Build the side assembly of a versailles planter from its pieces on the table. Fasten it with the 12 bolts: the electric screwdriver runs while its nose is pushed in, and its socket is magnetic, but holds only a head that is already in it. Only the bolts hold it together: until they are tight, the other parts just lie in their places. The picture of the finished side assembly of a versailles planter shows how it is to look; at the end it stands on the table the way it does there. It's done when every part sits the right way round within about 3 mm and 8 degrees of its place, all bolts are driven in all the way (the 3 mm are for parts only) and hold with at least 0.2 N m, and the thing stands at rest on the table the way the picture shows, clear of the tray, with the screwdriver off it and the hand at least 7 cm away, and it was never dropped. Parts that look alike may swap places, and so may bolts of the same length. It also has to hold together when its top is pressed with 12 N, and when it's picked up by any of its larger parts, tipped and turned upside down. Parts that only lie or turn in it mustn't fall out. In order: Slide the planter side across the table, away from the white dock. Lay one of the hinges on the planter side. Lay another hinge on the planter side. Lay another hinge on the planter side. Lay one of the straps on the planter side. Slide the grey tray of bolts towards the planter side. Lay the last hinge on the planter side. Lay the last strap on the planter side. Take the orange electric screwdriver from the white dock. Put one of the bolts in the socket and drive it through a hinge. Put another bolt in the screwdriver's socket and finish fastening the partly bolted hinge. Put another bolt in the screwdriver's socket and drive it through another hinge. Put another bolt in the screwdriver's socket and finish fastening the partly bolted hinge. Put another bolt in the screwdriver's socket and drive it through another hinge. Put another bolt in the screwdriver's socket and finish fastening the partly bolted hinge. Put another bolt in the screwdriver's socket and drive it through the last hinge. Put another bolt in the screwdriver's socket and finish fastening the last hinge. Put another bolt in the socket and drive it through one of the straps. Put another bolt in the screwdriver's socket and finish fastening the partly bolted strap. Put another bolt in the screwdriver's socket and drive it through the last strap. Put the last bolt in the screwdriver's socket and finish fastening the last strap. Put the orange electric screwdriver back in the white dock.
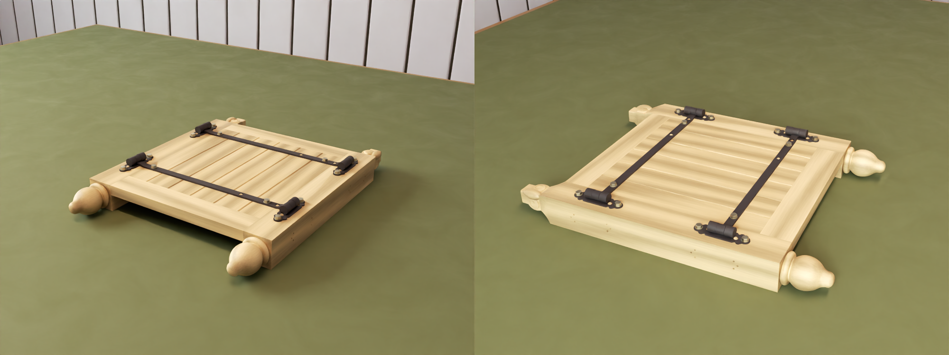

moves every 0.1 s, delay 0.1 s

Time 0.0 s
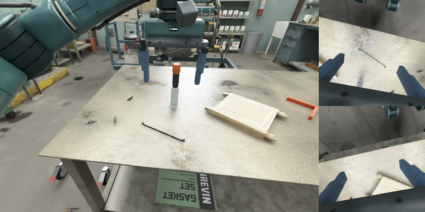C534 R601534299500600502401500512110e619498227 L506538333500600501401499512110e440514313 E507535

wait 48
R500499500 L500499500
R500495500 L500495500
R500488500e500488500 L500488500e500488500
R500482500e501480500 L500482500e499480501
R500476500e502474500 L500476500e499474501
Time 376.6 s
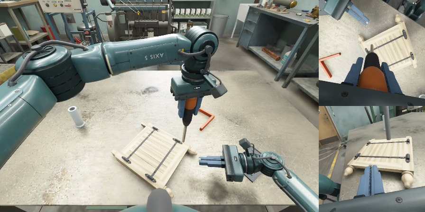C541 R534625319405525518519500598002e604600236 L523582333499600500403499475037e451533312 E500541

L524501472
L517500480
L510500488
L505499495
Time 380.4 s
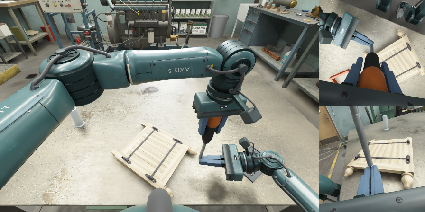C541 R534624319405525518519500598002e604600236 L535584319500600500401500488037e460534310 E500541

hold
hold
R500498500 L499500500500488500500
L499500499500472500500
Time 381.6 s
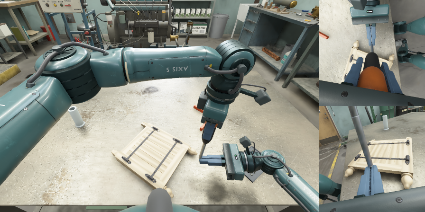C541 R534623319405525518519500598002e605599236 L534584319500600500461500408037e459532310 E500541

R500500500500500501500 L499500499500462500500
L500500499500463500500
L500500499500474500500
L500500499500489500500
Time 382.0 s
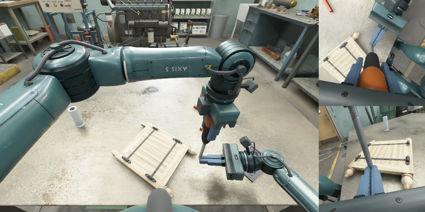C541 R534623319405524518519500598002e605599236 L533584318500600500516500401037e458531310 E500541

hold
hold
hold
hold
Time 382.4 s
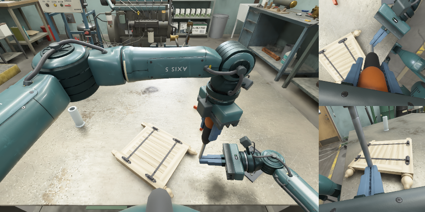C541 R534623319405525518519500598001e605599236 L533584318501600500525500403037e458531310 E500541

hold
hold
hold
hold
R500500499500500500514
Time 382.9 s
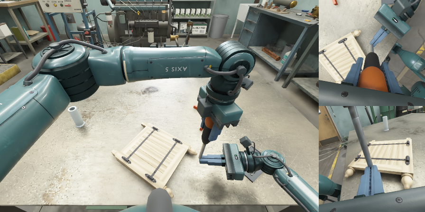C541 R534623319405525518519500598001e605599236 L533584318501600500525500403037e458531310 E500541

R500500500500500500508
hold
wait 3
L500498500
L500496500
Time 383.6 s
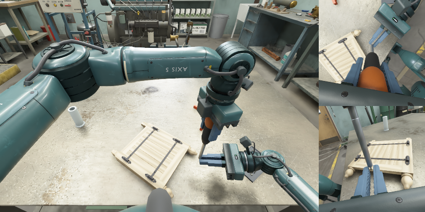C541 R534623319405525518519500598009e605599236 L533584318500600500525500403037e458531310 E500541

L501493500
L501491500
L500491500
L499494500
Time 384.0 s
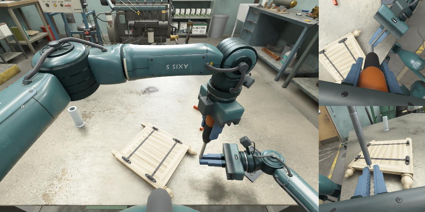C541 R534623319405525518519500598009e605599236 L533582318500600500525499403037e459530310 E500541

L499497500
hold
hold
hold
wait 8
